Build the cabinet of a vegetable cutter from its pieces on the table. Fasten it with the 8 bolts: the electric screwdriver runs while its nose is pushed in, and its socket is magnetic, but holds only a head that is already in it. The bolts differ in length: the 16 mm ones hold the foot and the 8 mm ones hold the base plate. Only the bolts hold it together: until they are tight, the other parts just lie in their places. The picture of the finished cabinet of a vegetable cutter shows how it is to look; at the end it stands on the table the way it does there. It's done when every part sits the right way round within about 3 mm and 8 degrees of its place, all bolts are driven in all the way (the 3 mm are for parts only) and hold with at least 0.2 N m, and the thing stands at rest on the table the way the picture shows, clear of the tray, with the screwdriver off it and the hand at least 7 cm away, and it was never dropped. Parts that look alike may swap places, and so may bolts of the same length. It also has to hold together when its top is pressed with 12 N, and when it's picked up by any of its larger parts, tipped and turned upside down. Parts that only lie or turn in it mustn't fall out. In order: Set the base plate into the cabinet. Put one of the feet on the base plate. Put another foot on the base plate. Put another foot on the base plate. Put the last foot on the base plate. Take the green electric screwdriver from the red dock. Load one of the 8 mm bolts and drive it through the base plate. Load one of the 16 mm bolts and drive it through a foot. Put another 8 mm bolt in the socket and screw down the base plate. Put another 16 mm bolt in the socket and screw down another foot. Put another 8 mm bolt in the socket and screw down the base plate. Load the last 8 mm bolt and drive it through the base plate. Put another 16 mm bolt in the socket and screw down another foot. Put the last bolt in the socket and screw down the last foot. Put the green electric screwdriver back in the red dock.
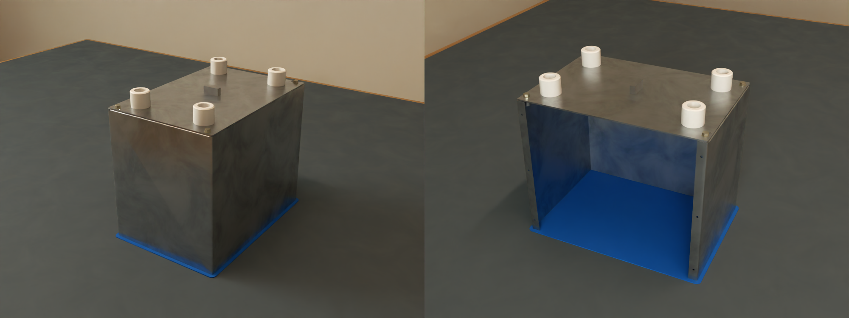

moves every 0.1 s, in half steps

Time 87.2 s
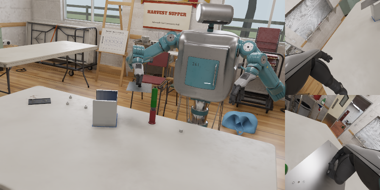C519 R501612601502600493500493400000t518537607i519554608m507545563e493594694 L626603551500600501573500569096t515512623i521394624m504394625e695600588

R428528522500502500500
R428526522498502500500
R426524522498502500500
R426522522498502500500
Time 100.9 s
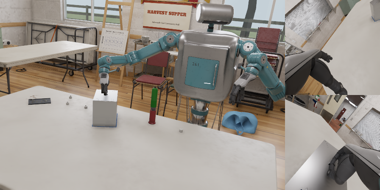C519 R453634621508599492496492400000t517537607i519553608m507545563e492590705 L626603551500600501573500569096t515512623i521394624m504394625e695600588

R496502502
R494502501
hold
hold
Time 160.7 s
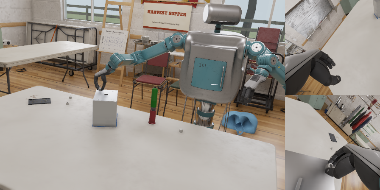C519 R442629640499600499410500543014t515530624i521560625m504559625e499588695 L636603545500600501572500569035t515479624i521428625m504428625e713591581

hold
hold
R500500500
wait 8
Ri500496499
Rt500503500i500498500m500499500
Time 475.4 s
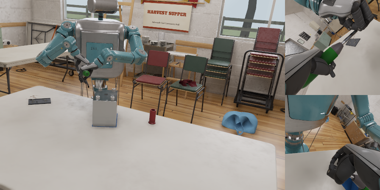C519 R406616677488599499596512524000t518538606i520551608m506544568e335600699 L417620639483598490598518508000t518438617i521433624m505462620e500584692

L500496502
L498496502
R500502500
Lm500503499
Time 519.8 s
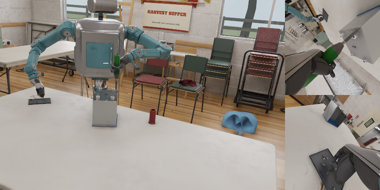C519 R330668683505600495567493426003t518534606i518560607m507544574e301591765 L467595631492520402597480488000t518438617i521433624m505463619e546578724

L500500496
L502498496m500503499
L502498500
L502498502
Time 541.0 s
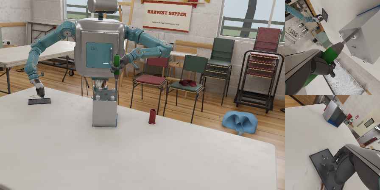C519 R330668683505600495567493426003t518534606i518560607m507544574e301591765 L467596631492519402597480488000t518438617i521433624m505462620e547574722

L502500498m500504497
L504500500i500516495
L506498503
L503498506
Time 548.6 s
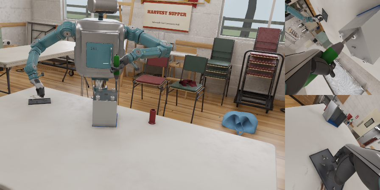C519 R330668683505600495567493426003t518534606i518560607m507544574e301591765 L467596631492519402597480488000t518438617i521433624m505463619e547573722

hold
Lm500503499
L500500500
hold
Lm500504497
L500500502
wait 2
L498498502m500503499
hold
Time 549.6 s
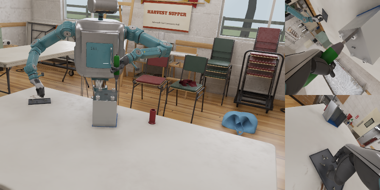C519 R330668683505600495567493426003t518534606i518560607m507544574e301591765 L467596631492519402597480488000t518438617i521433624m505462619e547573722

L498498500
hold
Lm500504497
L500500500
L502500500
Lm500503499
L500498502
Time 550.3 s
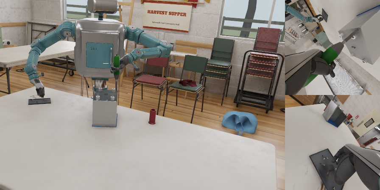C519 R330668683505600495567493426003t518534606i518560607m507544574e301591765 L467596631492519402597480488000t518438617i521433624m505462620e547573722

hold
L498500502m500504497
hold
L498498500
Lm500503499
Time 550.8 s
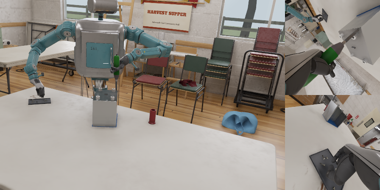C519 R330668683505600495567493426003t518534606i518560607m507544574e301591765 L467596631492519402597480488000t518438617i521433624m505463619e547573722

hold
hold
Lm500504497
Le500492498
hold
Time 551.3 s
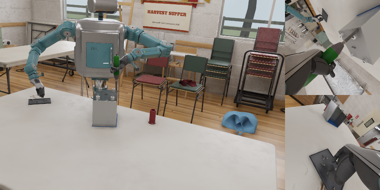C519 R330668683505600495567493426003t518534606i518560607m507544574e301591765 L467596631492519402597480488000t518438617i521433624m505463619e547573722

Lm500503499
hold
hold
hold
Lm500505497
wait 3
L500502500
L500506500502500502500
L500508500
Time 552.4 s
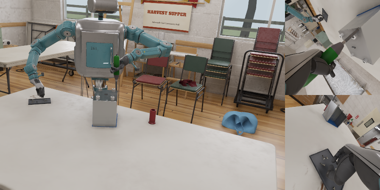C519 R330668683505600495567493426003t518534606i518560607m507544574e301591765 L467597631491519402597481488000t518438617i521433624m505462620e547573722

L500508502
hold
L500508500
hold
hold
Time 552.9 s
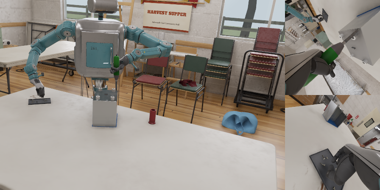C519 R330668683505600495567493426003t518534606i518560607m507544574e301591765 L466597631491520402597481488000t518438617i521433624m505462620e547573722

hold
hold
L500508500
hold
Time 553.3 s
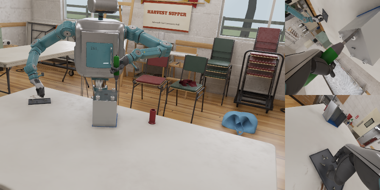C519 R330668683505600495567493426003t518534606i518560607m507544574e301591765 L466597631491520402597481487000t518438617i521433624m505462620e547573722

hold
hold
hold
hold
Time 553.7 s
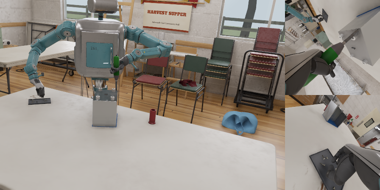C519 R330668683505600495567493426003t518534606i518560607m507544574e301591765 L466597631491520402597481487000t518438617i521433624m505462620e547573722

Lt505485491
L500508502
hold
hold
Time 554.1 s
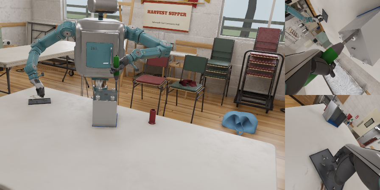C519 R330668683505600495567493426003t518534606i518560607m507544574e301591765 L466598631491520402597481487000t518438617i521433624m505462620e547573722

hold
hold
L502508500
hold
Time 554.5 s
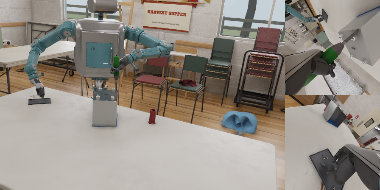C519 R330668683505600495567493426003t518534606i518560607m507544574e301591765 L466598631491520402597481487000t518438617i521433624m505462620e547573722

hold
L500506500
hold
L500508500
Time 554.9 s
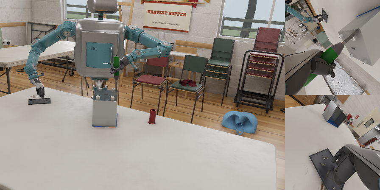C519 R330668683505600495567493426003t518534606i518560607m507544574e301591765 L466598631491520402597481488000t518438617i521433624m505462620e547573722

hold
hold
hold
hold
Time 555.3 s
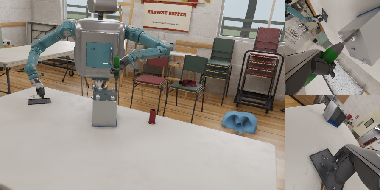C519 R330668683505600495567493426003t518534606i518560607m507544574e301591765 L467598631492520402597481488000t518438617i521433624m505462620e547573722

hold
Le500500500
hold
hold
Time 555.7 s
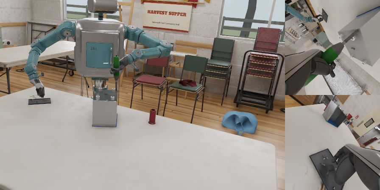C519 R330668683505600495567493426003t518534606i518560607m507544574e301591765 L466598631492520402597481488000t518438617i521433624m505462620e547573722

hold
hold
hold
L500508500
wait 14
L502498502
L502480502
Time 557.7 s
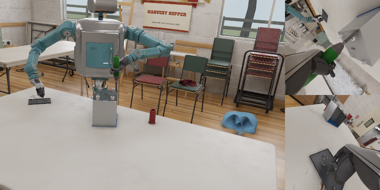C519 R330668683505600495567493426003t518534606i518560607m507544574e301591765 L466598631491520402597481487000t518438617i521433624m505462620e547572722

L500466500
L498454500
L500464502
L500482500
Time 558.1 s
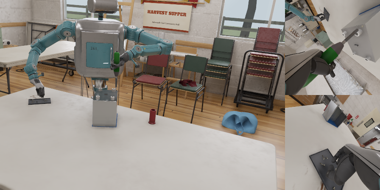C519 R330668683505600495567493426003t518534606i518560607m507544574e301591765 L467591631492520402597481488000t519438617i521433624m505462620e548568721

hold
hold
hold
hold
hold
hold
hold
hold
hold
hold
hold
hold
hold
Lt504485491
hold
hold
hold
hold
hold
hold
hold
hold
hold
hold
hold
hold
hold
hold
hold
hold
hold
hold
hold
hold
hold
hold
Lt503485491
hold
hold
hold
Lt504485491
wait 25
Lm501505497
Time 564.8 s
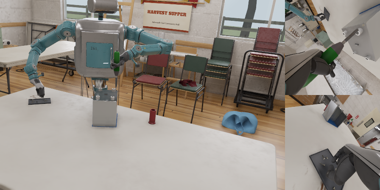C519 R330668683505600495567493426003t518534606i518560607m507544574e301591765 L467590631492519402597481488000t518438617i521433624m505462620e548568721

hold
hold
Lm500502499
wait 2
Lm500504498
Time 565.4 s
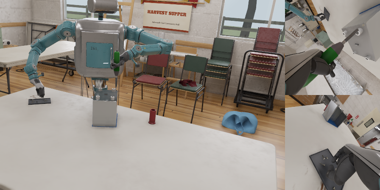C519 R330668683505600495567493426003t518534606i518560607m507544574e301591765 L467590631492519402597481488000t518438617i521433624m505462620e548568721

Li499516495m501505497
hold
hold
Lm500502499
hold
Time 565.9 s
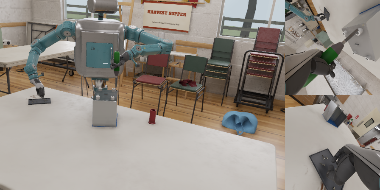C519 R330668683505600495567493426003t518534606i518560607m507544574e301591765 L467590631492519402597481488000t518438617i522433624m505462620e548568721

hold
Lm501505497
hold
hold
Lm500502499
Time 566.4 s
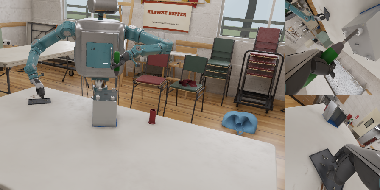C519 R330668683505600495567493426003t518534606i518560607m507544574e301591765 L467590631492519402597481488000t518438617i522433624m505463619e548568721

hold
hold
Lm501505497
hold
hold
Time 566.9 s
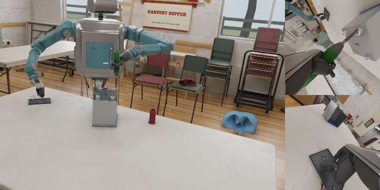C519 R330668683505600495567493426003t518534606i518560607m507544574e301591765 L467590631492519402597481488000t518438617i522433624m505463620e548568721

Lm500502499
hold
hold
Lm501505497
hold
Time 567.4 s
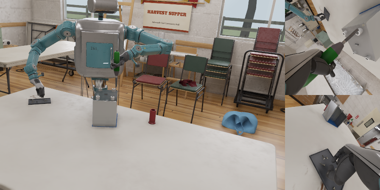C519 R330668683505600495567493426003t518534606i518560607m507544574e301591765 L467590631492519402597481488000t518438617i522433624m505462620e548568721

hold
Lm500503499
Lm500502499
hold
Lm501505497
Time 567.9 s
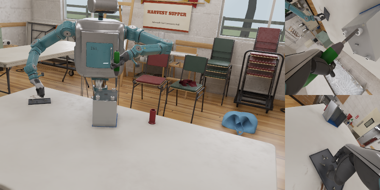C519 R330668683505600495567493426003t518534606i518560607m507544574e301591765 L467590631492519402597481488000t518438617i522433624m505462620e548568721

Lm501506496
Lm501505497
Lm500503499
Lm500502499
Lm500503498
Lm501505497
Lm501505497
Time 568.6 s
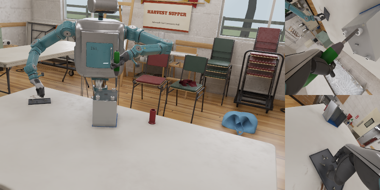C519 R330668683505600495567493426003t518534606i518560607m507544574e301591765 L467590631492519402597481488000t518438617i522433624m505462620e548568721

hold
Lm500503499
Lm500502499
Lm500503498
Lm501505496
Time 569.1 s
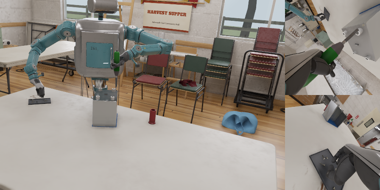C519 R330668683505600495567493426003t518534606i518560607m507544574e301591765 L467590631492519402597481488000t518438617i522433624m505462620e548568721

Lm501506496
Lm501505497
Lm500502499
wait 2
Lm500504498
Lm501505497
hold
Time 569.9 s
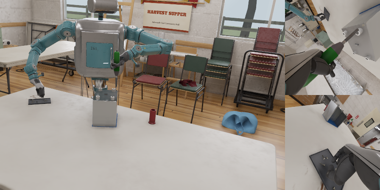C519 R330668683505600495567493426003t518534606i518560607m507544574e301591765 L467590631492519402597481488000t518438617i522433624m505462620e548568721

hold
Lm500502499
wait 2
Lm500504498
Lm501505497
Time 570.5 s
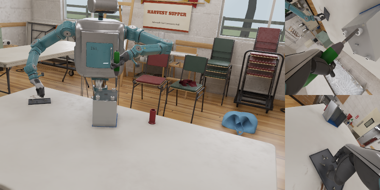C519 R330668683505600495567493426003t518534606i518560607m507544574e301591765 L467590631492519402597481488000t518438617i522433624m505462620e548568721

hold
hold
Lm500502499
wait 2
Lm500505497
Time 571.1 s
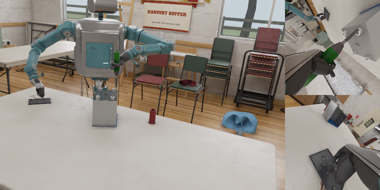C519 R330668683505600495567493426003t518534606i518560607m507544574e301591765 L467590631492519402597481488000t518438617i522433624m505462620e548568721

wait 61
R500500502 Lt503485491
R507508509
R514518517500498500500
R514524517
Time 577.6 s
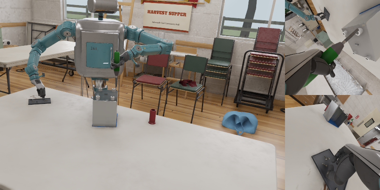C519 R332670684505600495567493426003t518534606i518560607m507544574e302592766 L467590631492519402597481488000t518438617i522433624m505462620e548568721

R509524513500498500500
R505514506
R502504502
hold
hold
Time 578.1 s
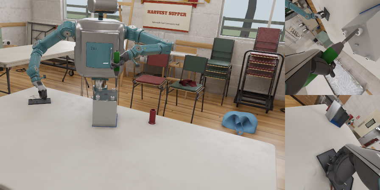C519 R333673686505600495568493427003t518534606i518560607m507544574e303593767 L467590631492519402597481488000t518438617i522433624m505462620e548568721

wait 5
R500504500
R500508500
R500508500
R500508500
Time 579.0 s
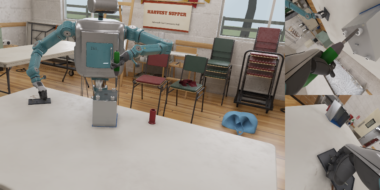C519 R333674686505600495568493427003t518534606i518560607m507544574e304594766 L467590631492519402597481488000t518438617i522433624m505462620e548568721

R500508500
R500500502
hold
Rt500499501
